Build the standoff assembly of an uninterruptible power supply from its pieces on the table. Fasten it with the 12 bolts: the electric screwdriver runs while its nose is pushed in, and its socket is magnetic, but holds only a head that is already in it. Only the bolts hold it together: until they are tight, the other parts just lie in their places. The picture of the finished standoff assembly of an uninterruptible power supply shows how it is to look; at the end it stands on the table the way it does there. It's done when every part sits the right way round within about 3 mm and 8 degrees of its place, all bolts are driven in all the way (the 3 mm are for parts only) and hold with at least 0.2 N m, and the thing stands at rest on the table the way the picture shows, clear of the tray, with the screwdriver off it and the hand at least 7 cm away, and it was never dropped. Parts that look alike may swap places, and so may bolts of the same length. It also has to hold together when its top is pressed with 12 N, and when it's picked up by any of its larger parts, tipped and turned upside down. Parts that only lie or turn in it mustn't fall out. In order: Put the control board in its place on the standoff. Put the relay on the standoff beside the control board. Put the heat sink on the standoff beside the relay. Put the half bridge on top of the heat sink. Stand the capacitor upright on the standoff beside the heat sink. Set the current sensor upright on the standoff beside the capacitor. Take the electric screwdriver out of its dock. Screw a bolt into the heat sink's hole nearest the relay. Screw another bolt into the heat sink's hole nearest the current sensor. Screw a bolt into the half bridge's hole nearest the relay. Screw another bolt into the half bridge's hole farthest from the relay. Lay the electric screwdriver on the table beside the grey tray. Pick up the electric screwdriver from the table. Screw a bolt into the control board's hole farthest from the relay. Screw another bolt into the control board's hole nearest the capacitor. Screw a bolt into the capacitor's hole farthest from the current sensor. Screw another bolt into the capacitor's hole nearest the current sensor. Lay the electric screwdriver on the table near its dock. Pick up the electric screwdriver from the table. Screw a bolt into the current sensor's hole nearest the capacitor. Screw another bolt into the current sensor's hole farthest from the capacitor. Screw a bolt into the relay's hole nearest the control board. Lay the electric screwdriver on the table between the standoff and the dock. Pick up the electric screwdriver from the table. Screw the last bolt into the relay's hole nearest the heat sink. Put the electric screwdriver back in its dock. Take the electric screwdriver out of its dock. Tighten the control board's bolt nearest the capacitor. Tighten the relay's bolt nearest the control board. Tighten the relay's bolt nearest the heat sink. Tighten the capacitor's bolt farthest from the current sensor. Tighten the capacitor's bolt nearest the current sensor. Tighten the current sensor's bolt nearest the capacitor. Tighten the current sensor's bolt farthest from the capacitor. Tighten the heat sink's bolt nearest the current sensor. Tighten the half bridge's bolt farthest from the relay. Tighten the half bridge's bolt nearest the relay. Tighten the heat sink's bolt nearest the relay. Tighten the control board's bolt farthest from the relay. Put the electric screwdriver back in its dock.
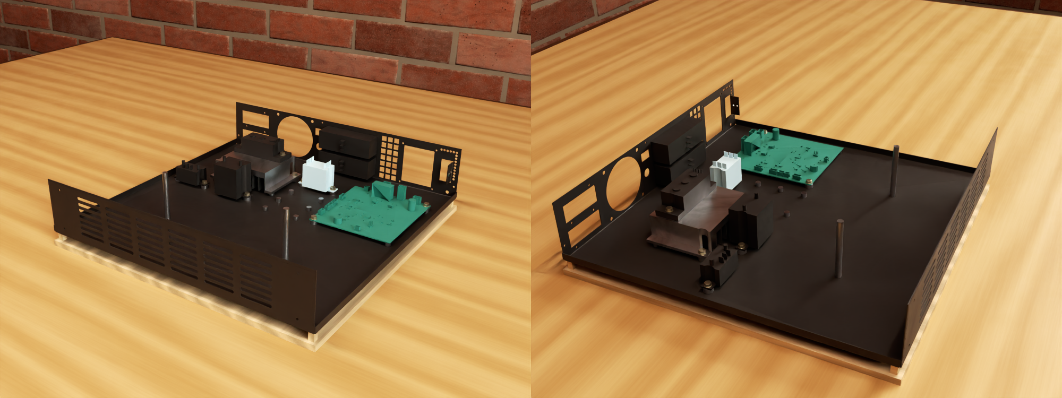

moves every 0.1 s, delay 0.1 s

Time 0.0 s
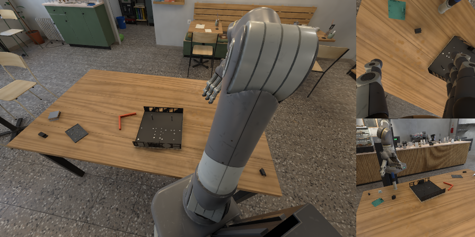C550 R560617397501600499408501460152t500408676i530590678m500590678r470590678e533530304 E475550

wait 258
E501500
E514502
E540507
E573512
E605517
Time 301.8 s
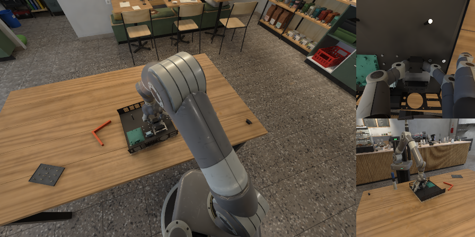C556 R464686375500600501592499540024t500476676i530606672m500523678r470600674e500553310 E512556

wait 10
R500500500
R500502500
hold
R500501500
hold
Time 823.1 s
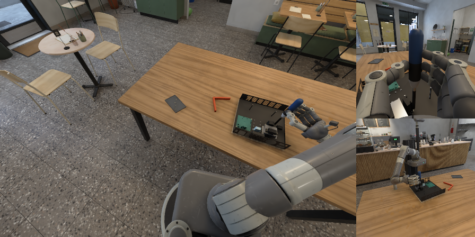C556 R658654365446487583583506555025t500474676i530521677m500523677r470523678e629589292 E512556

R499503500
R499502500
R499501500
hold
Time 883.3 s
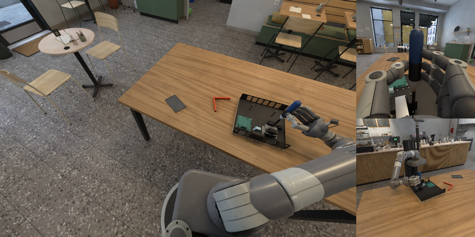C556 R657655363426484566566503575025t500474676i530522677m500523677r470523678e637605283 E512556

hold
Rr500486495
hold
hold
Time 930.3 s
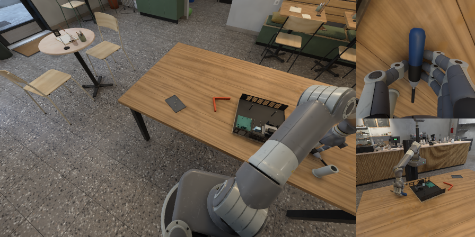C556 R697693330502600498596499529026t500473675i530523678m500523678r470523678e608581318 E512556

R497472502
R495465504500499501500
R492459506500498502500
R490454508500498503500
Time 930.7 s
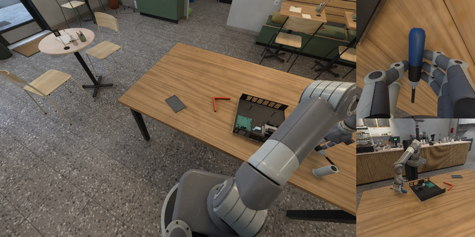C556 R696680331502600498595499530026t500473675i530523678m500523678r470523678e604572316 E512556

R487450510500498504500
R486448510501498504500
R485449511501498504500e489483495
R484451512501498504500
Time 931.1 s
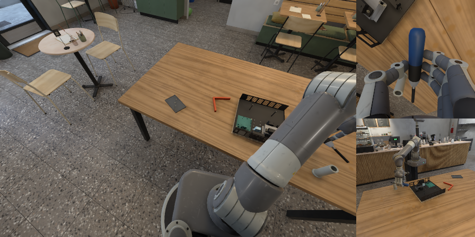C556 R690658335497600500594503533026t500473675i530523678m500523678r470523677e598563314 E512556

R481458514501497505500
R477466517501496507500
R471477523502495508500
R464489528503494509500
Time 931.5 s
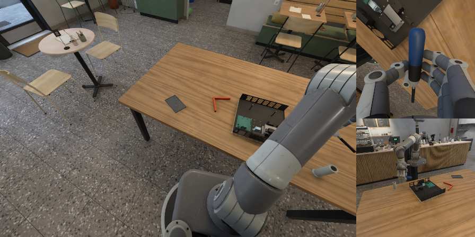C556 R681642342489599501592509538026t500473675i530523678m500523678r470523677e594558312 E512556

R459495530504494510500
R458496531504494511500
R457497531504494511500
R457499531504494510500
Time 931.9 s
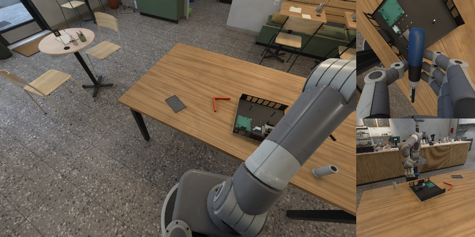C556 R663640356475597506586520547026t500474675i530523678m500523678r470523677e590556313 E512556

R457499529505493510500
R456500527506493511500e492500505
R455500525506494511500
R454501524506494511500
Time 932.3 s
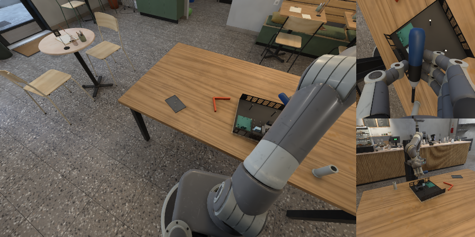C556 R644640368460591510577528557026t500474675i530523678m500523678r470523677e586555315 E512556

R454500523507494511500
R455501522507494510500
R454500522507494510500
R454498523507494510500
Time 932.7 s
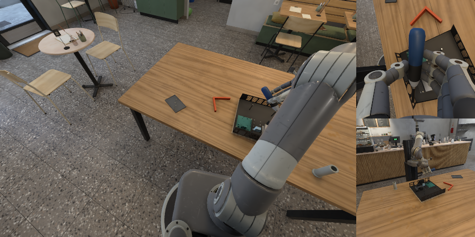C556 R623640379446583514567533567026t500474675i530523678m500523678r470523677e583554315 E512556

R454498523507495510500
R454499523508495510500
R453500522508495510500e492501506
R453500520508495510500
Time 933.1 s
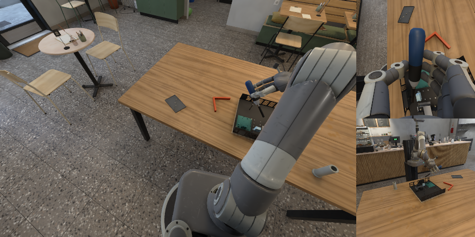C556 R603640389433572518556533576026t500474675i530523678m500523678r470523677e580553317 E512556

R452500519508496510500
R452500518508496510500
R451499518509496510500
R451500518509496510500
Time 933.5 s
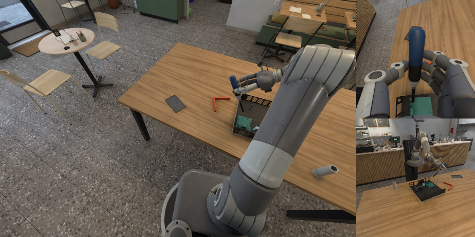C556 R584640397423560520546532583026t500474675i530523678m500523678r470523677e577553319 E512556

R451500517509497509500e490503508
R451501517509497509500
R451501516509497509500
R451500514509498509500
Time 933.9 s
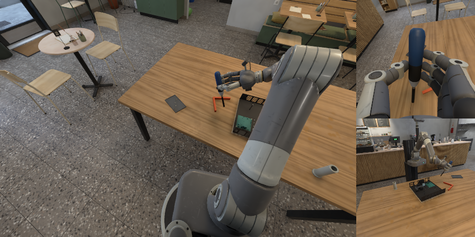C556 R562640405414546523537526589026t500474675i530523678m500523678r470523677e574555322 E512556

R451500512509498509500
R449501510509498508500
R448503510509499508500e487505510
R448502509509499508500
